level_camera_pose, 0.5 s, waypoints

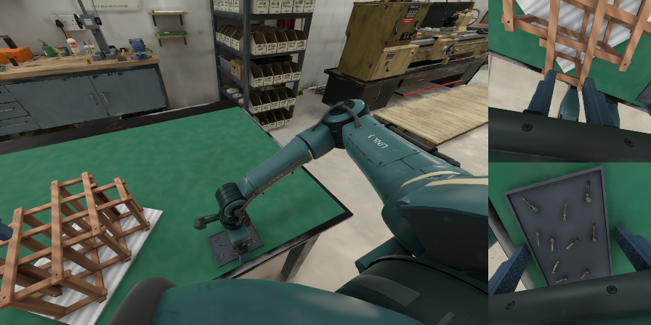R -29 547 248, 0 100 0, -43 0 91, 110. L -419 286 130, 0 100 1, 82 0 58, 34. Base. Head -25 42. Camera 559, 0 67 74, 100 0 0
R493637312500600500457500591110 L395572282500600501582500558034 B500500500 E500500

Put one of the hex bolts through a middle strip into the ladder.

R512598330501600500458500591110 L395572283
